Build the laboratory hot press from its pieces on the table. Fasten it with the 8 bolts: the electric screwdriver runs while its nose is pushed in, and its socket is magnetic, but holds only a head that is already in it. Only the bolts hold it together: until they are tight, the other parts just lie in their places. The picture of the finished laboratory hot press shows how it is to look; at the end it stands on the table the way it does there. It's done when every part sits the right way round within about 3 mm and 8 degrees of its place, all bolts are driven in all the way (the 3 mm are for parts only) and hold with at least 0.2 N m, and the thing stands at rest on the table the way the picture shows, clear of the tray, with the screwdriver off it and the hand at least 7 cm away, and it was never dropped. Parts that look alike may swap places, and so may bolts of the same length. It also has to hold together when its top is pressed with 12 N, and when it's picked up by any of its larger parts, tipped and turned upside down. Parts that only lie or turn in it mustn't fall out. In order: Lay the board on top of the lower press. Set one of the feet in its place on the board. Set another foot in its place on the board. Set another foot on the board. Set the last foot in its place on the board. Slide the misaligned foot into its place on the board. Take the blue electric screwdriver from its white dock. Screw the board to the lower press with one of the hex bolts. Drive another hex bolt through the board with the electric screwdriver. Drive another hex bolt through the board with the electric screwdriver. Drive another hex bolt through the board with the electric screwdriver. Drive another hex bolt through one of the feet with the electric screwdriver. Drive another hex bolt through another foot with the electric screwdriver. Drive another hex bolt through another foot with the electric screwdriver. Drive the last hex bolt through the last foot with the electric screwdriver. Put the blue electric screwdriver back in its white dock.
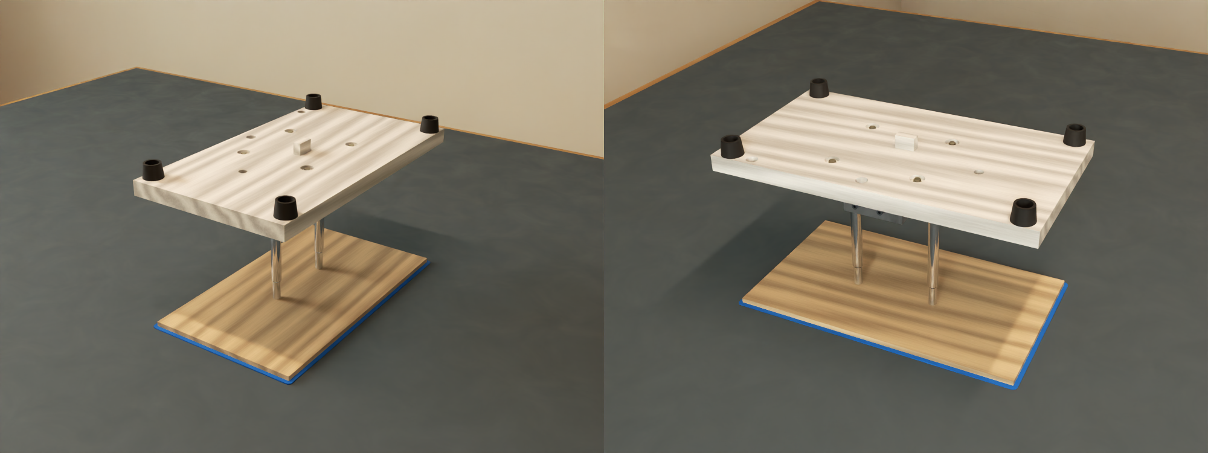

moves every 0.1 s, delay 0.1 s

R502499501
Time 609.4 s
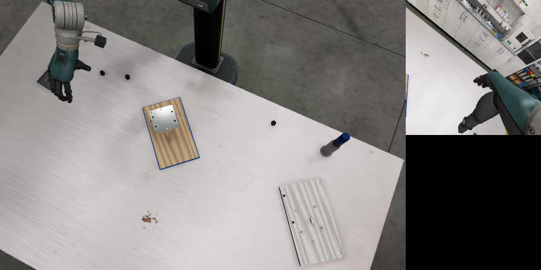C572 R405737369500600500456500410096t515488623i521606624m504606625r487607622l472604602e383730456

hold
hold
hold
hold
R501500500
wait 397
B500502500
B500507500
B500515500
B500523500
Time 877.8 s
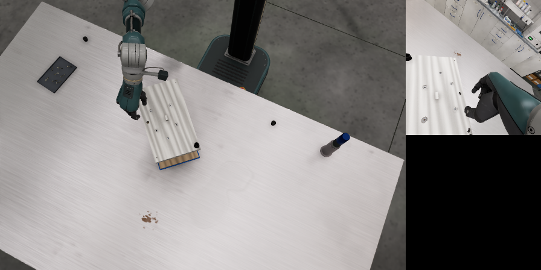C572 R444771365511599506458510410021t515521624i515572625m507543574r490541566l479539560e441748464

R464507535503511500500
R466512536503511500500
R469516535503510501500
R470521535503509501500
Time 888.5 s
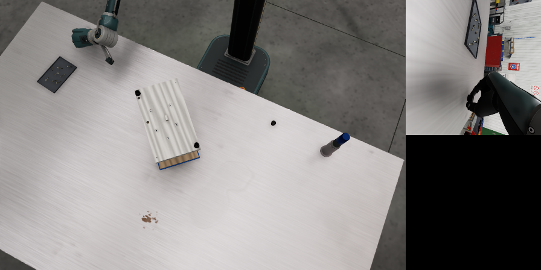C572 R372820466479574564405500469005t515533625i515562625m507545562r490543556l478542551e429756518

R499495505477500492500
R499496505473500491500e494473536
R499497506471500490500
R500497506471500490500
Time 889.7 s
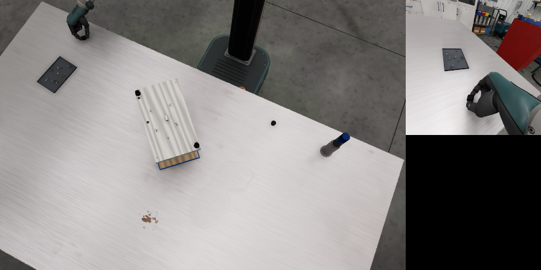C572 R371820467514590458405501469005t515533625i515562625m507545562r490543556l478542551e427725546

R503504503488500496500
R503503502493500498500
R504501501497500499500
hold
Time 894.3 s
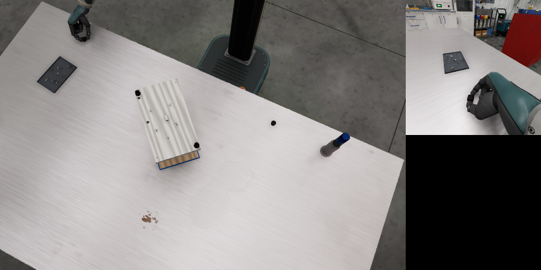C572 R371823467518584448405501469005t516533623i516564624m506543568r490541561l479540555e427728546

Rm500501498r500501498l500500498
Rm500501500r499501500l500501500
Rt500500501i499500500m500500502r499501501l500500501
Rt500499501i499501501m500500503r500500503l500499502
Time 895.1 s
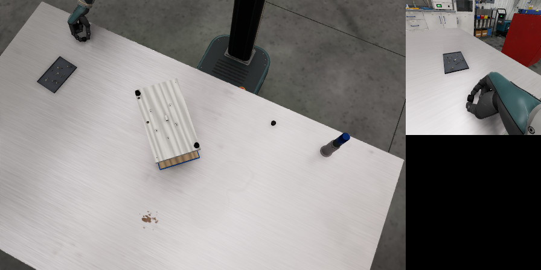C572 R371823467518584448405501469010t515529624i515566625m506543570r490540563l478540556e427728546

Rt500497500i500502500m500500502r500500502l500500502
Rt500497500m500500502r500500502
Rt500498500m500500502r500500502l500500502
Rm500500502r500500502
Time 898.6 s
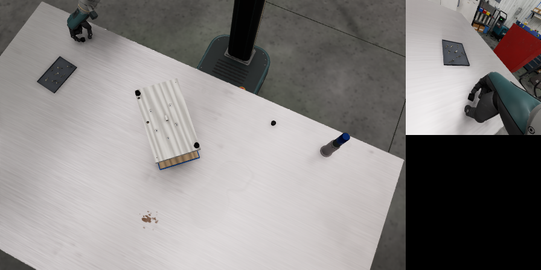C572 R371822466502600491406499467018t516523624i515570625m506543574r490540566l479539560e426731543

R503500494529499511500
R502500494529499511500
R502501494529500511500
R502502494530500511500
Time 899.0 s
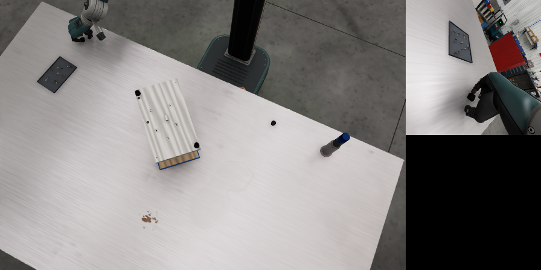C572 R371822465487594532406499466018t516523624i515570625m506543574r490540566l479539560e427745532

R503503495529499511500
R503504496527499510500
R503504497523499509500
R502503498519499508500e505513471
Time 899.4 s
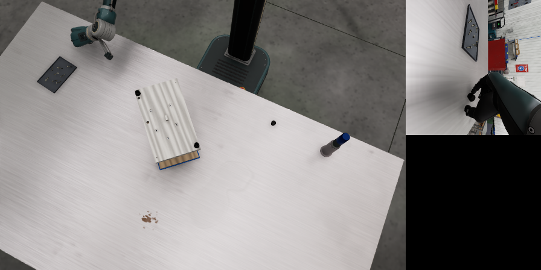C572 R371822464475573564407500464019t516523624i515570625m506543574r490540566l479539560e429755517

R502502499514500506500
R502501499509500504500t499501500
R502501500505500502500t499504500i499496500
hold
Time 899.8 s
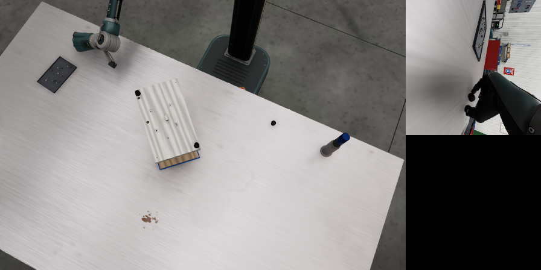C572 R371823464471561574407500464017t515524624i515570625m506543574r490540566l479539560e430758511

Rt500504500i500496500
Rt500503500i500496500
Rt500503500i500496500
Rt500503500i500496500
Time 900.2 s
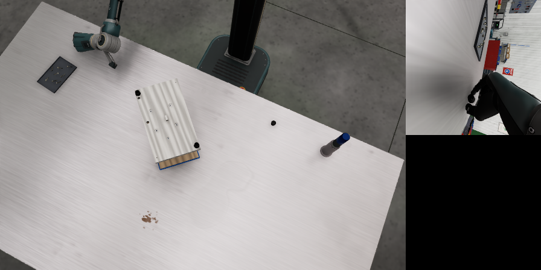C572 R371823464471561574407500464010t515528624i515565625m507543574r490540566l479539560e430758511

Rt500503500i501495500
Rt500503500i501495500
Rt500503500i501495500
Rt500501500i500498500
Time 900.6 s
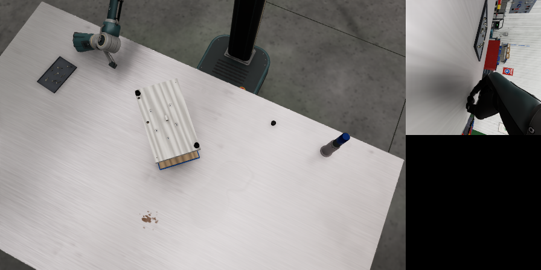C572 R371823464471561574407500464006t515531624i516561626m507543574r490540566l479539560e430758511

Rt501505499i501495498m500500499r500500498l500501499
Rt501508498i501492497m500500497r500500497l500500497
Rl501500497
Rt501509498i501492498m500500497r500500497l501500497
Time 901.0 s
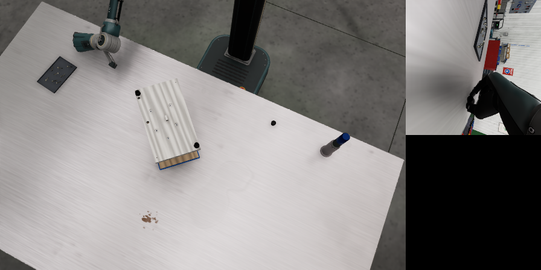C572 R371823464471561574407500464005t515531624i516559625m507543572r490540564l479539558e430758511

Rm500500497r500500497l501501497
Rm500500497
Rm500500497r500500497l500500498
Rm500500497r500500497l500500498
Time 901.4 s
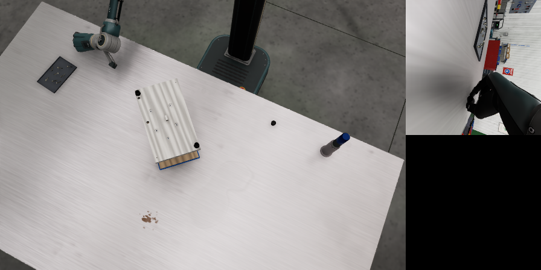C572 R371823464471561574407500464005t515532624i516560626m507544568r490540561l479540555e430758511

Rm500500497l500500498
Rm500500497r500501497l500501498
Rm500500497
Rl500501499
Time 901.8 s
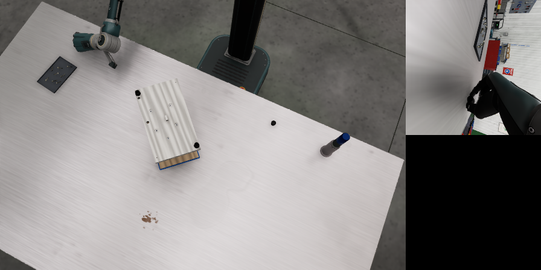C572 R371823464471561574407500464005t515532624i516560626m507544565r490541557l479540552e430758511

Rm500501498r499501499l500501499
hold
Rr500501499l500501499
Rr500501499
hold
hold
Rr500501500
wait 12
R498496499
R492491497
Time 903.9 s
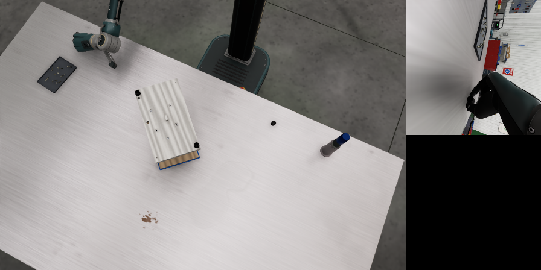C572 R371823464471561574407500464006t515532624i516560626m507545563r490543556l478542551e430758511

R484485494
R477480492
R472476490
R467473488
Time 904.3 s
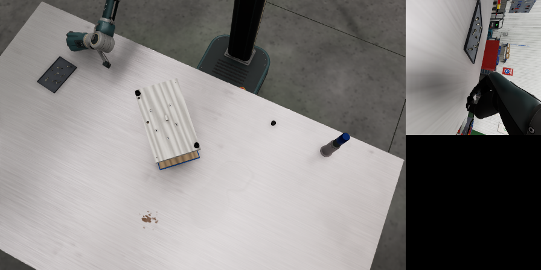C572 R363817462472561574407500464005t515532624i516560626m507545563r490543556l478542551e429756506

R464472487
R464471487
R467473488
R473476490
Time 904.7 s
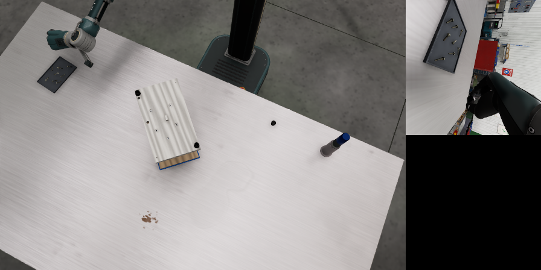C572 R348805456472561574406500465005t515532624i516560626m507545563r490543556l478542551e428751495

R479481492t502509497
R485486494
R491490496
Rt501508498
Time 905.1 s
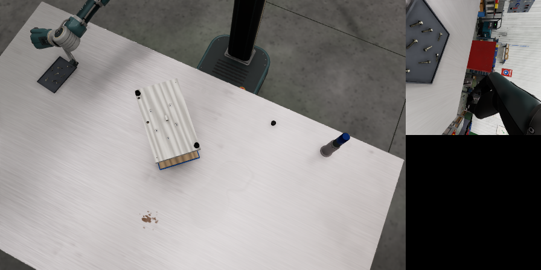C572 R339799453472561574406500465005t516532624i516560626m507545563r490543556l478542551e429748487

Rt500508498
hold
hold
hold
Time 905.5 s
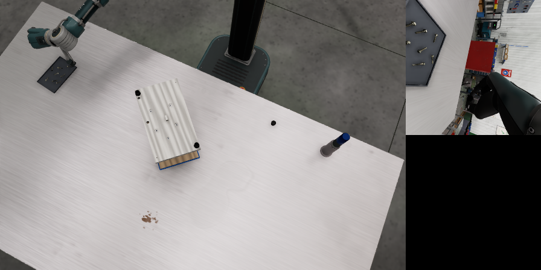C572 R338798453471561574407500464005t516532624i516560626m507545563r490543556l478542551e429748486

hold
hold
B501503500
B503513500
B506526500
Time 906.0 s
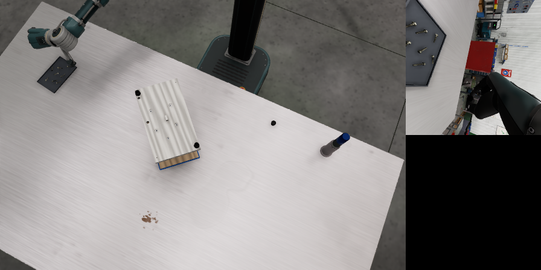C572 R339799452472561574407500464005t516532624i516560626m507545563r490543556l478542551e431748485

R504497499 B510539500
B513549500
B515557500
B515562500
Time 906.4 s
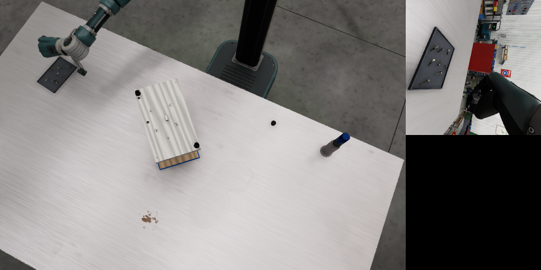C572 R355798439471561574407500464005t516532624i516560626m507545563r490543556l478542551e446748473

B516564500
B516563500
B515560500
B513553500
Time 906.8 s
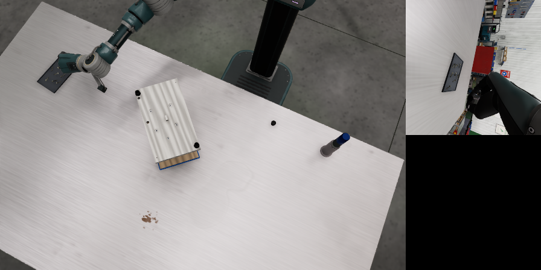C572 R376798421471561574407500464005t516532624i516560626m507545563r490543556l478542551e466748455

B511545500
B509534500
B506522500
hold
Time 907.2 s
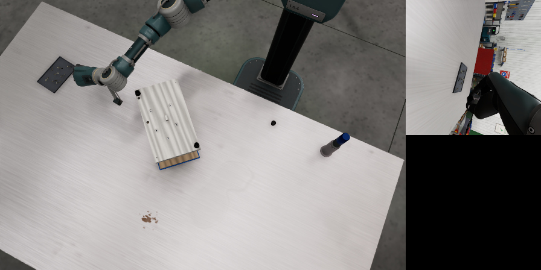C572 R388798411471561574407500464005t516532624i516560626m507545563r490543556l478542551e479748445

hold
hold
hold
hold
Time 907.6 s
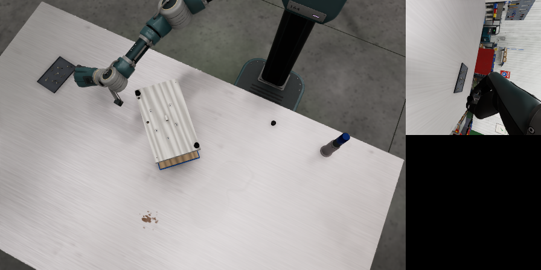C572 R387798412472561574407500464005t516532624i516560626m507545563r490543556l478542551e478748445

hold
hold
hold
hold
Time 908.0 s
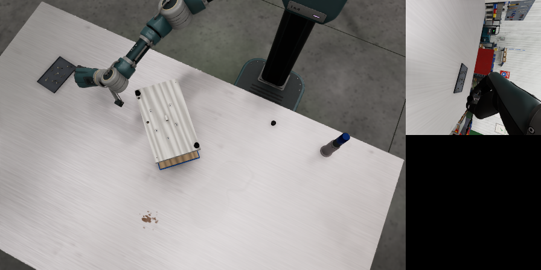C572 R387798411471561574407500464005t516532624i516560626m507545563r490543556l478542551e479748445

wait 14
Ri501491497
hold
hold
hold
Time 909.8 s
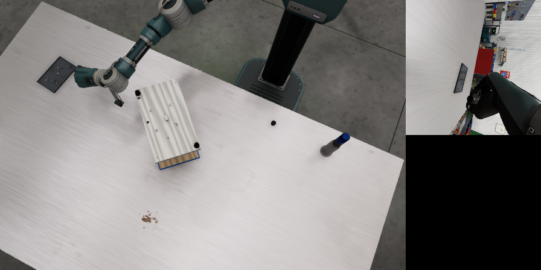C572 R387798411471561574407500464005t515532624i516559625m507545563r490543556l478542551e479748445

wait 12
Rt500509498
hold
hold
hold
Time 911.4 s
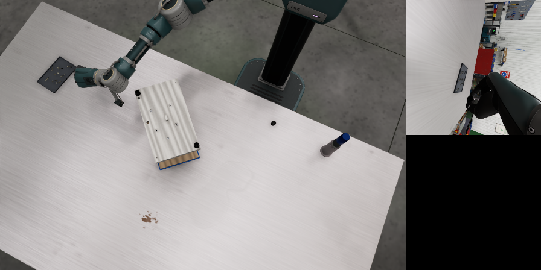C572 R387798411471561574407500464005t515532624i516559625m507545563r490543556l478542551e479748445

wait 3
R503497501
R506491499499499499500
R510484496497499497500
R514476493494499494500
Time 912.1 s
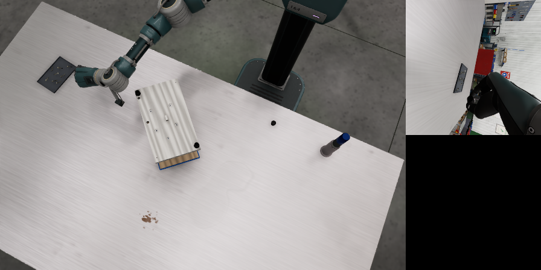C572 R389795410472563573407501463005t515532624i516559625m507545563r490543556l478542551e477747448

R520472490492498492500i501492498
R530477484489497488500
R540486480485496484500
R545490479483496482500
